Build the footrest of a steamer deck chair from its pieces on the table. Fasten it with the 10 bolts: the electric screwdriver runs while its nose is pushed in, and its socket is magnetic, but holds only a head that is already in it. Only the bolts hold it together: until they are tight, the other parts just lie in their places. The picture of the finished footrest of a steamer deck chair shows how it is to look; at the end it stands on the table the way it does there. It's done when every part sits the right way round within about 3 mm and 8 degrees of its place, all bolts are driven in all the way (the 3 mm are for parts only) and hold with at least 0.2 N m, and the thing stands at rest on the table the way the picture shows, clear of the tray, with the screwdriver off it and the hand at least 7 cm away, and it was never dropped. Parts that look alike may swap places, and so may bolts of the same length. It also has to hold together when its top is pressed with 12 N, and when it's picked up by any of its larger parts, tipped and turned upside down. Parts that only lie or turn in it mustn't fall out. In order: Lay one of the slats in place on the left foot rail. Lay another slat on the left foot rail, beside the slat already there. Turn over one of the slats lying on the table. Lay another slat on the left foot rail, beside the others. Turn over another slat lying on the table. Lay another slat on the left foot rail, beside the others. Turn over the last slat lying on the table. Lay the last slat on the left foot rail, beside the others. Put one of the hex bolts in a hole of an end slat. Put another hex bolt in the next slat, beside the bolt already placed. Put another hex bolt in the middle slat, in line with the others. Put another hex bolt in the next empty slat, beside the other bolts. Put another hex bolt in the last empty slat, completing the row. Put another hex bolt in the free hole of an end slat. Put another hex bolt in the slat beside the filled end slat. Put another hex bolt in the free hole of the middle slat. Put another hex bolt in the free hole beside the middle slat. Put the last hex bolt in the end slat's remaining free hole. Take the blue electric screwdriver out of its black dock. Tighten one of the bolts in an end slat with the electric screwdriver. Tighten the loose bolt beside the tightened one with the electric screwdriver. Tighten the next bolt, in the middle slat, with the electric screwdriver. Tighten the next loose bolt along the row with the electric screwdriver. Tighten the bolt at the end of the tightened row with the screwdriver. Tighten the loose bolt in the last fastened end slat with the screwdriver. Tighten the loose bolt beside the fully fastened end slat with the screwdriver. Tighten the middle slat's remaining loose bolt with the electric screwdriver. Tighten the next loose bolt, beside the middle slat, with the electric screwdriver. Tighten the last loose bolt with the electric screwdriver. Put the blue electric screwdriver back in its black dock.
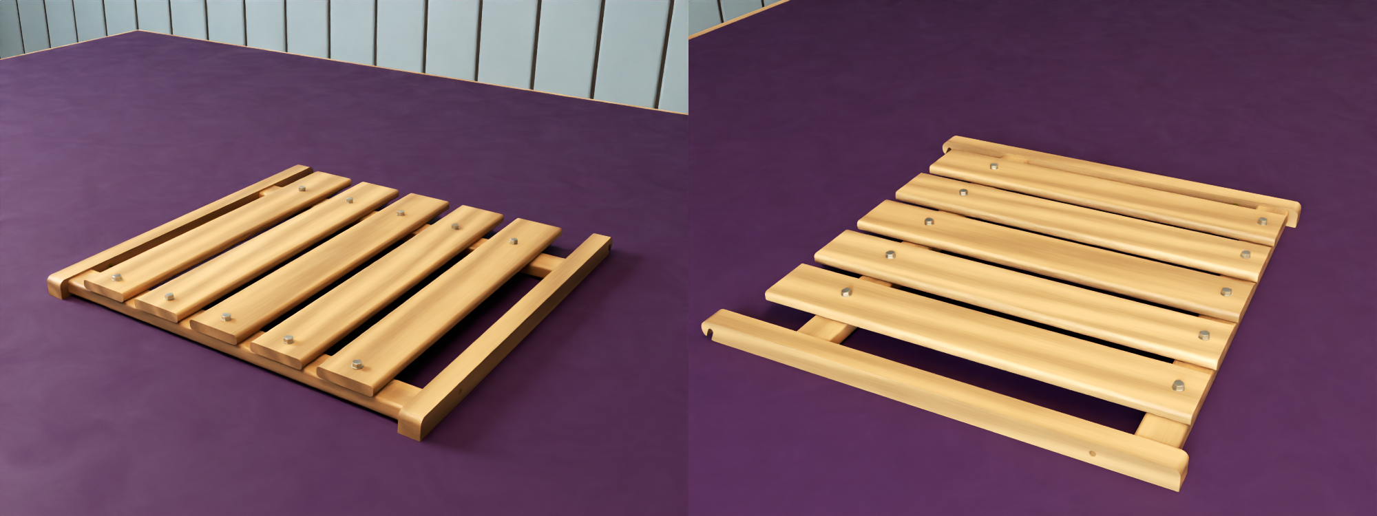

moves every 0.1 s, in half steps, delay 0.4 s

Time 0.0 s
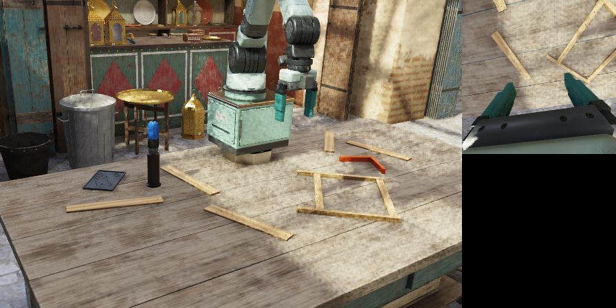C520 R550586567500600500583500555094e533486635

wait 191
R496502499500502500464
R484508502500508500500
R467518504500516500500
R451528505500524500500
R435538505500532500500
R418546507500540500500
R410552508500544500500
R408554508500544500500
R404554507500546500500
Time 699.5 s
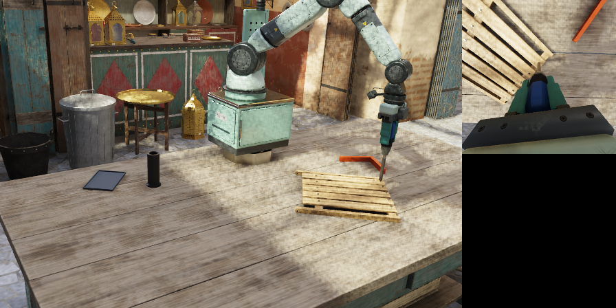C520 R637619622500600500570500572032e586505653

R500508502
R500508502
hold
R500510500
hold
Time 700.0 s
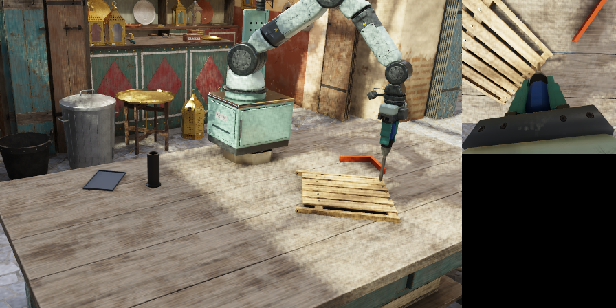C520 R637619622500600500570500572032e586505653

hold
hold
hold
R498508502
hold
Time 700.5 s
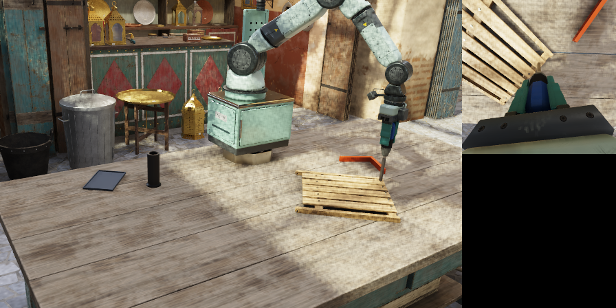C520 R637620622500600500570500572032e586506653

R500508502
hold
R500510502
hold
hold
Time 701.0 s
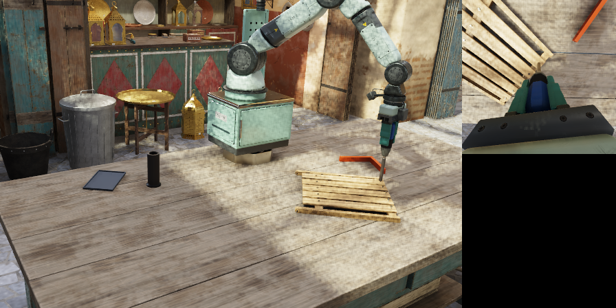C520 R637620622500600500570500572032e586505653

hold
hold
hold
hold
hold
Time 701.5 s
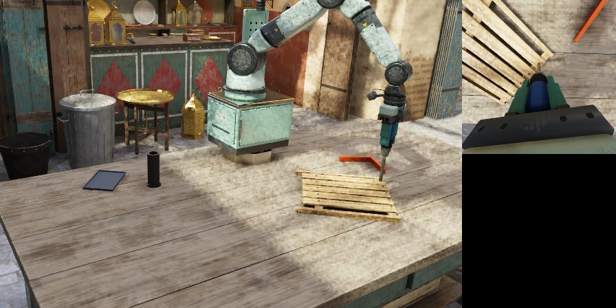C520 R637620622500600500570500572032e586506653

hold
R500510500
hold
hold
R498508502
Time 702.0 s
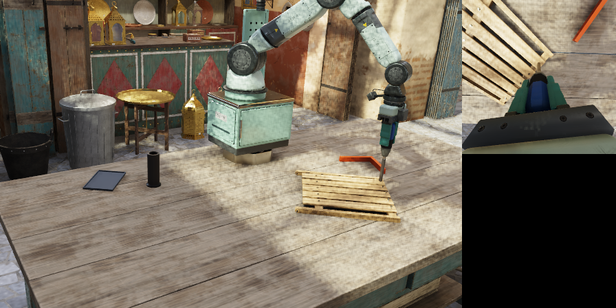C520 R637620622500600500570500572032e586506653

hold
hold
R500508502
R500510502
hold
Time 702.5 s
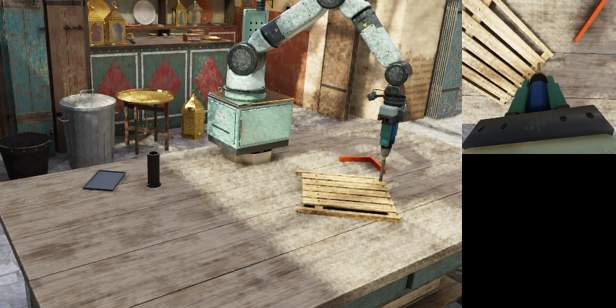C520 R637620622500600500569500572032e586506653

hold
hold
hold
hold
hold
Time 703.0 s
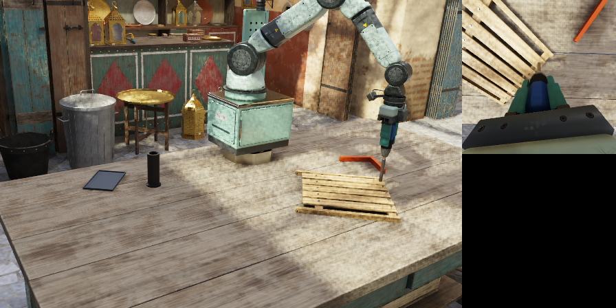C520 R637621622500600500570500572032e586506653

hold
hold
R500510500
hold
hold
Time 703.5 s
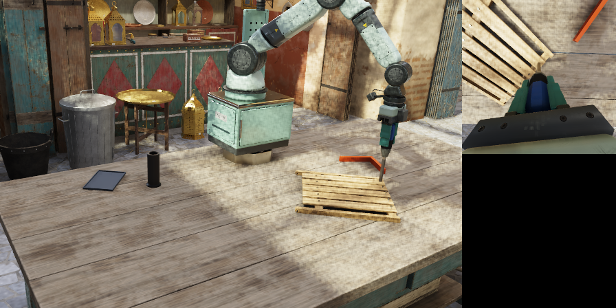C520 R637621622500600500570500572032e586506653

R498508502
hold
hold
R500508502
R500510502
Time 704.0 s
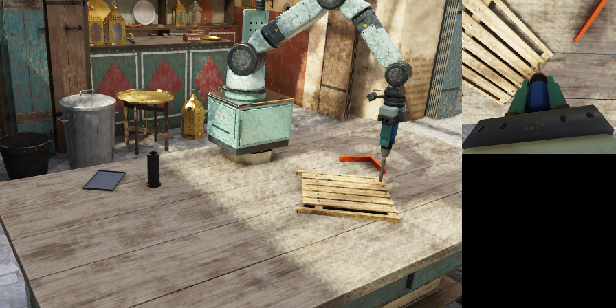C520 R637621622500600500569500572032e586506653

hold
hold
hold
hold
hold
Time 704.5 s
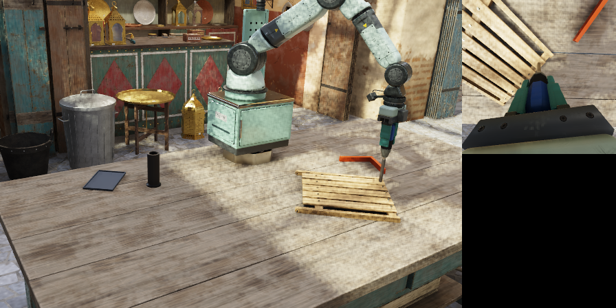C520 R637621622500600500569500572033e586506653

Re490504470
hold
hold
hold
hold
hold
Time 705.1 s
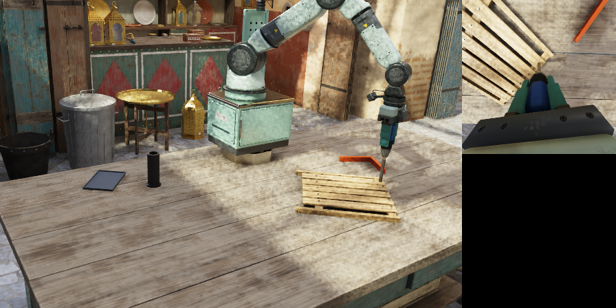C520 R637621622500600499569501572033e586506651

hold
hold
hold
hold
hold
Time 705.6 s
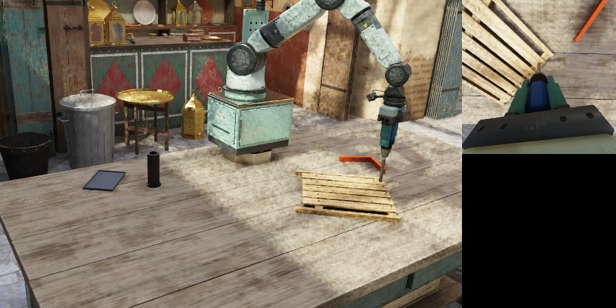C520 R637621622500600500570500572033e585506650

hold
hold
hold
hold
hold
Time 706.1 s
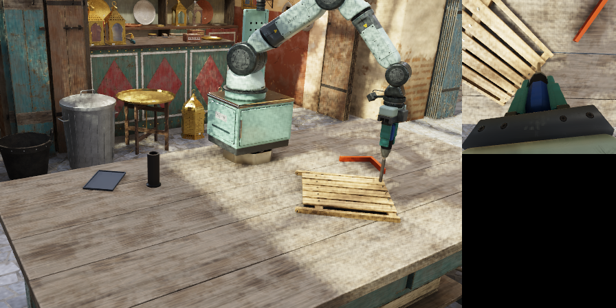C520 R637621622500600500570500572033e585506650

hold
hold
hold
hold
hold
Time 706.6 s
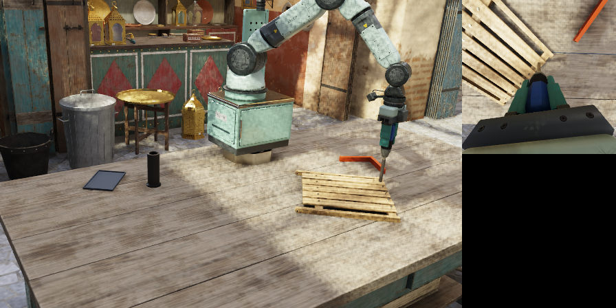C520 R637621622500600500570500572033e585506650

hold
hold
hold
hold
hold
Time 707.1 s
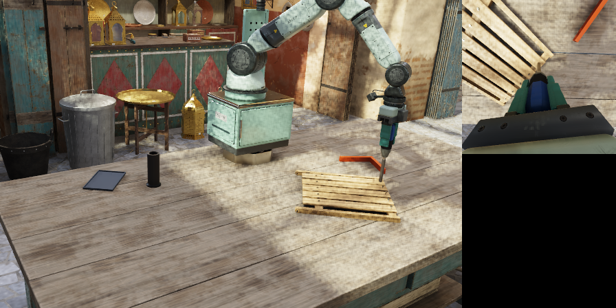C520 R637621622500600500570500572033e585506650

hold
hold
hold
hold
hold
hold
